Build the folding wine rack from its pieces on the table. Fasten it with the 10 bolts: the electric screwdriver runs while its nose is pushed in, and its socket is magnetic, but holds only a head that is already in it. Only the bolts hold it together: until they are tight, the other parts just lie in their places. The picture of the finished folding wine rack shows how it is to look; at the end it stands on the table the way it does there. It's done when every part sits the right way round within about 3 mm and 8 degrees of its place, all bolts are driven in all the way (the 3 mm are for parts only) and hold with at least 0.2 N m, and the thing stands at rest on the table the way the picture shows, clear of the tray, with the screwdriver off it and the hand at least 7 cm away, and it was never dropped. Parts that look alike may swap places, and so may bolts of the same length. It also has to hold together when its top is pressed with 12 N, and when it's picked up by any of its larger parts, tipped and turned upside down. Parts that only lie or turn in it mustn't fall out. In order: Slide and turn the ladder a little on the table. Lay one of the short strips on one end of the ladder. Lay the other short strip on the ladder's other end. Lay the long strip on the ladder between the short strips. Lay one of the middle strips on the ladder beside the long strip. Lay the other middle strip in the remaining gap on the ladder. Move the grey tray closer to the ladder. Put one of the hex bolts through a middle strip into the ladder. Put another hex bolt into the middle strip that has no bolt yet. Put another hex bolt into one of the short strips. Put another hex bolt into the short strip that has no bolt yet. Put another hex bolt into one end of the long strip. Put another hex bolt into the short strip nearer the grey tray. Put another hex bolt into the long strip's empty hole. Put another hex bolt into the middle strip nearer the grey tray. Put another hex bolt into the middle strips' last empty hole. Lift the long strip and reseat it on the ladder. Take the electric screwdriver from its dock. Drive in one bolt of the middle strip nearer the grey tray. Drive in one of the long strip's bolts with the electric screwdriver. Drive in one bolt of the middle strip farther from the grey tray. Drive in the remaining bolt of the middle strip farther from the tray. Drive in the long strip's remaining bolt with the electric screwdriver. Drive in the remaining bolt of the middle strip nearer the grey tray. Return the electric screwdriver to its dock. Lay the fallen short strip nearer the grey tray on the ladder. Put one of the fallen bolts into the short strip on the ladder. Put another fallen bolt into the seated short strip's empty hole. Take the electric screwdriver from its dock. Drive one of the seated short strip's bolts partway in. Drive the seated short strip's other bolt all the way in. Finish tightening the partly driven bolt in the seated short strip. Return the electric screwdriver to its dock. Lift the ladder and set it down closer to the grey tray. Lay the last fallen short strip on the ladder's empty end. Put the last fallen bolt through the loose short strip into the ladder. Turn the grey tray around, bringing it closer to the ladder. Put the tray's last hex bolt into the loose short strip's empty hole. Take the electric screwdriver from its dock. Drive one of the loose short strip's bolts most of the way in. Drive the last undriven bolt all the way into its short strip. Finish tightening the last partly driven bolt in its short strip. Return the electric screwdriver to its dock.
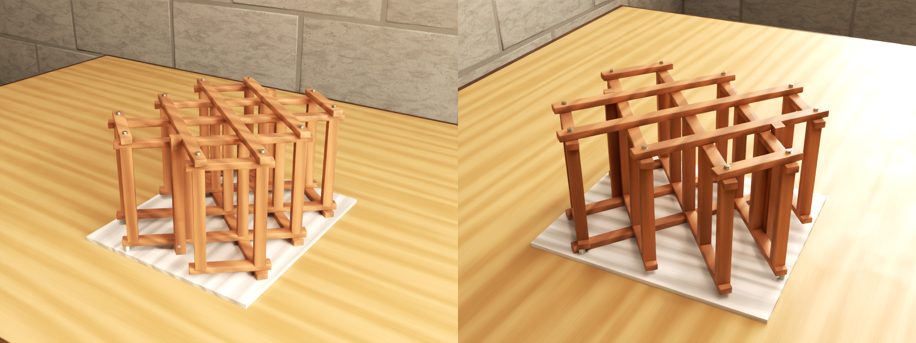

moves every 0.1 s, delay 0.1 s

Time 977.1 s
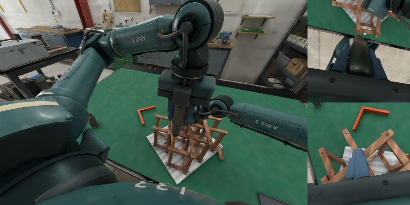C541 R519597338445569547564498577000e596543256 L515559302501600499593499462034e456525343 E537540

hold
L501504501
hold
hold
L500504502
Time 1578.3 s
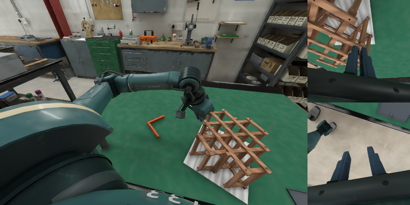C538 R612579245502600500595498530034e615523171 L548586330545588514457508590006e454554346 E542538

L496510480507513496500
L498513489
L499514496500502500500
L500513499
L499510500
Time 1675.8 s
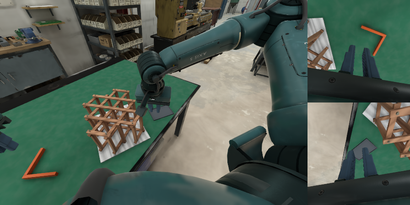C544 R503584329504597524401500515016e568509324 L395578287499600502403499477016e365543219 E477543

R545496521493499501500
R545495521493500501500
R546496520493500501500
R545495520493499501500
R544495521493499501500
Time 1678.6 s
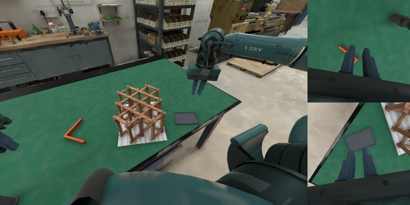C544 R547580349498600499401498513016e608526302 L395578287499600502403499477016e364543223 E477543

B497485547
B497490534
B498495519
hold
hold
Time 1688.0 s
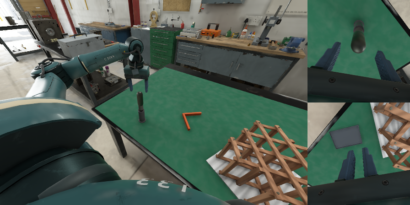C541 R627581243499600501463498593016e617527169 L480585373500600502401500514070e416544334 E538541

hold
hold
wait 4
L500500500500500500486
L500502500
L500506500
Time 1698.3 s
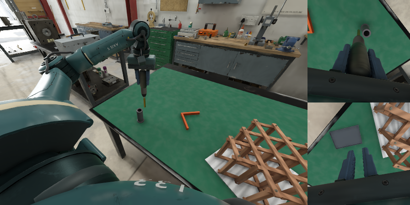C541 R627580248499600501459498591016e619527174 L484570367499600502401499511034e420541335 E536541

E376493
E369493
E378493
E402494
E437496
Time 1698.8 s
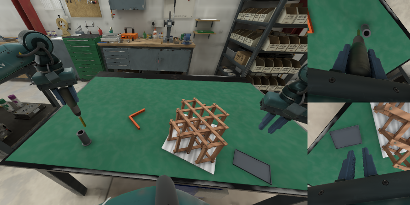C539 R592581317498600500415498552016e628528252 L407571335498600501412499453034e372542272 E501539

hold
hold
hold
hold
hold
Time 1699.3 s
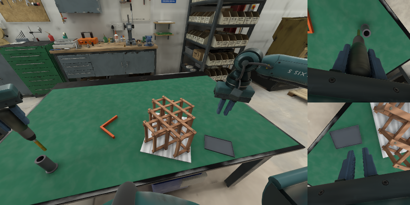C538 R571581336498600500405498533016e620528280 L386571312498600501424499435034e366542244 E488538

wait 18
R499500500500500500484 L501499500
R495501500499502502500 L505498501
R488502499498505505500 L511497504
R474505498496509510500 L523495508e504493513
R461507497494513515500 L535493512e507486519
R452508496491517518500e492500513 L543491515e510484525
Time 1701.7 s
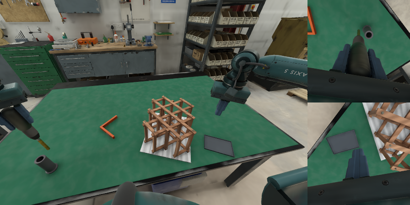C538 R567582336493600498407494537000e619528282 L389571313498600501424499434034e367541247 E488538

R446509496489519520500 L548492516e513483528
R444510497487519520500e489509515 L549491515
R443507498486519520500 L551488515e518481531
R444506497485518520500 L549490515
R444508496483517520500 L549492516e524487532
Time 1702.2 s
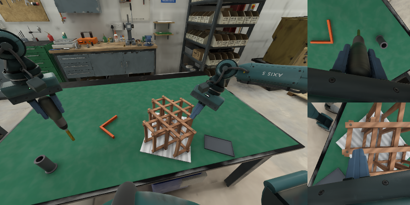C538 R537588334456589487432476569000e613528290 L416567321498600501424499435034e374533262 E488538

R445508497482516519500 L549492516
R445506497480515518500 L550490516e530484530
R447504497478514519500 L550490515e532480527
R450505498477514519500 L549490516
R461509499483510514500 L549490516
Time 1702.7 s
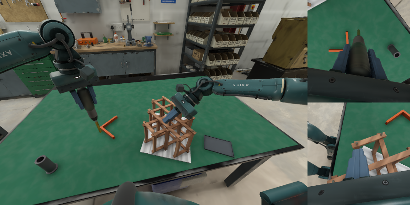C538 R510592332427565478459485590000e604537301 L440563329498600501424499435034e390525278 E488538

R472511499490505508500 L550490517
R485512499 L550490516
R495512500 L549490516
R500510500 L549490515501500499500
R500506499 L547492514
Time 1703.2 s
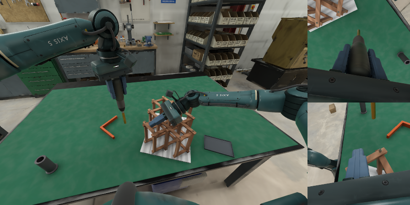C538 R495597331415547476472499596000e598546306 L466558337498600500424499435034e412520291 E488538

R500506499 L539497512
R500507500 L528501510
R500506500 L515503506
R500505500 L506503502
R500505500 L501502500
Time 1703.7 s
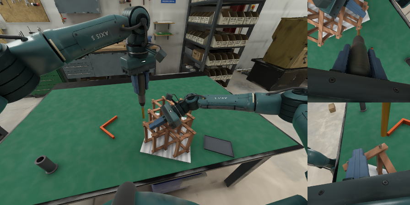C538 R495601331415547476472499596000e598548306 L486557343499600501424500435034e430519295 E488538

R500505500 L500500500
R500506499
R500508499
hold
hold
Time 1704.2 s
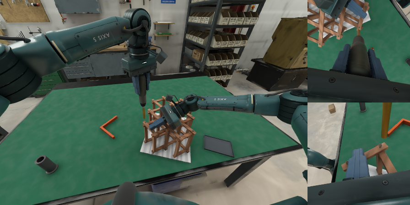C538 R494602332414546476472498596000e597549306 L487558344499600501424500435034e431520296 E488538

hold
hold
hold
hold
hold
hold
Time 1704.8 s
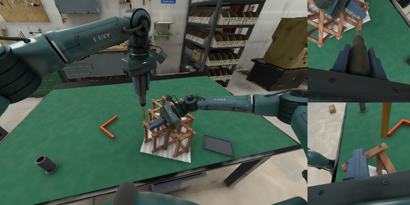C538 R494602332414545476472498596000e597549306 L487558344499600501424500435034e431520296 E488538

hold
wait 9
L501502500
L502506498
L503509497
L502510497
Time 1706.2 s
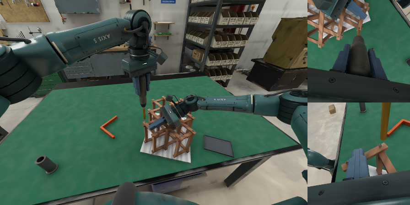C538 R494602332414545476472498596000e597549306 L488559343499600501424500435034e430520296 E488538

L501508499
L501507500
L500506501
L500507501
L500505501
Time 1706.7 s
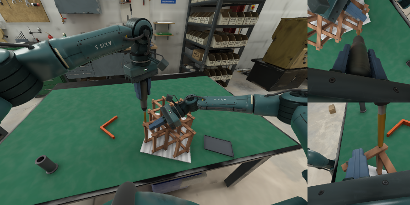C538 R494602332414545476472498596000e597549306 L488563343499600502424500435034e430522297 E488538

hold
hold
L500504501
hold
hold
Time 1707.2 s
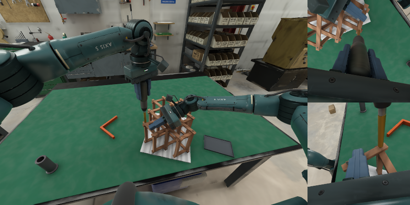C538 R494602332414545476472498596000e597549306 L488563343499600502424500435034e430522297 E488538

L500505501
hold
hold
hold
hold
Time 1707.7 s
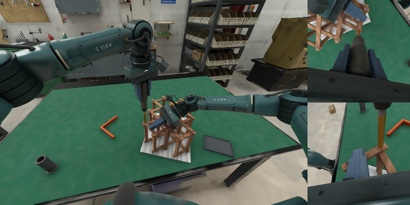C538 R494602332414545476472498596000e597549306 L488564343499600502424500435034e429522297 E488538

hold
L500505501
hold
hold
hold
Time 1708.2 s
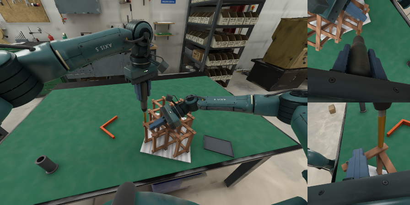C538 R494602332414545476472498596000e597549306 L488564343499600502424500435034e429523297 E488538

hold
L500505501
hold
hold
hold
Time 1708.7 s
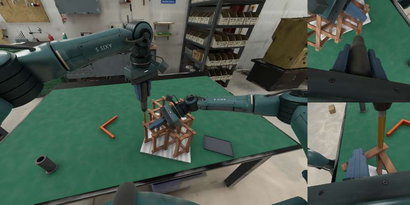C538 R494602332414545476472498596000e597549306 L488564343499600502424500435034e429523297 E488538

hold
hold
Le500507502
hold
hold
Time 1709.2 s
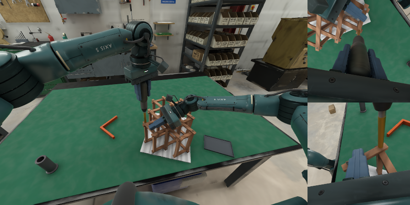C538 R494602332414545476472498596000e597549306 L488564343499600502424500435034e429524297 E488538

hold
hold
L500505501
hold
hold
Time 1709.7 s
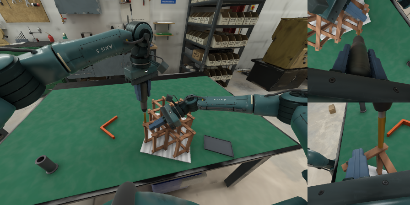C538 R494602332414545476472498596000e597549306 L488564343499600502424500435034e429524297 E488538

hold
hold
L500505501
hold
hold
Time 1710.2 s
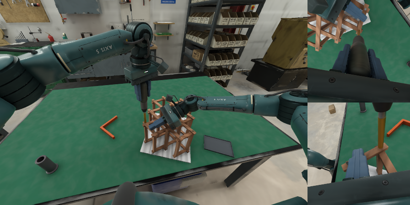C538 R494602332414545476472498596000e597549306 L488564343499600502424500435034e429524297 E488538

hold
hold
hold
hold
hold
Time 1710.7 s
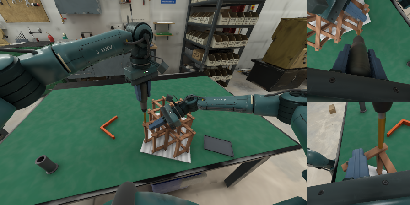C538 R494602332414545476472498596000e597549306 L488565343499600502424500435034e429524297 E488538

hold
L500503501
L500500501
L500498501
L500496501
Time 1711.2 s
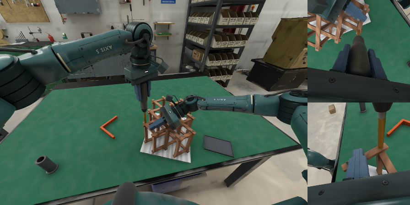C538 R494602332414545476472498596000e597549306 L488564343499600502424500434034e429524297 E488538

L500494500
L500492500
L500491500
L500491501
L500493501
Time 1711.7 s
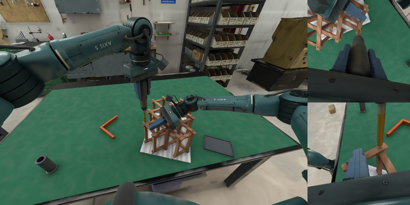C538 R494602332414545476472498596000e597549306 L488562342499600501424500435034e430523297 E488538

hold
L500499500
hold
hold
hold
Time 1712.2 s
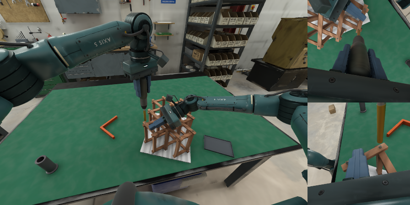C538 R494602332414545476472498596000e597549306 L488560342499600501424500435034e430522296 E488538

hold
hold
hold
hold
hold
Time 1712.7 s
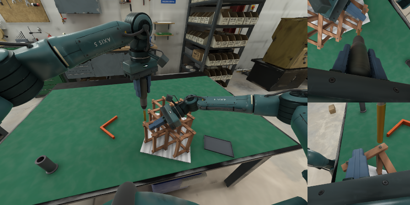C538 R494602332414545476472498596000e597549306 L488560342499600501424500435034e430522296 E488538

R501507499
R501505499
R501501499
R501495499
R504490501
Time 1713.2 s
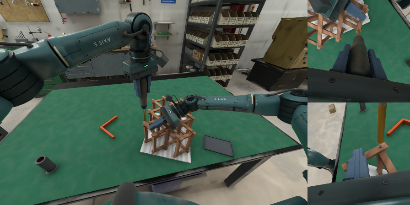C538 R495602331415546476472499596000e598549306 L488560342499600501424500435034e430522296 E488538

R508486502
R517489505500496500500e505491497 L501498500
R526493508500490499500 L501497499
R526498513501486499500 L503497496
R516500519501485499500 L507496491
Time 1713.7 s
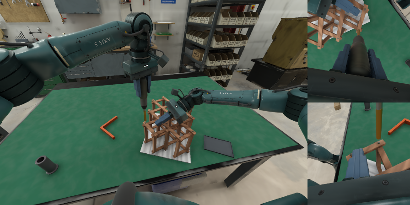C538 R502597333417547470466499594000e600546305 L488560342499600501424500435034e430522296 E488538

R502500522500485500500 L512496485
R488500522499485500500 L515497480
R479500512500485500500 L517498478
R475500497500486500500 L516498479500500501500
R477502485500487500500 L513498483
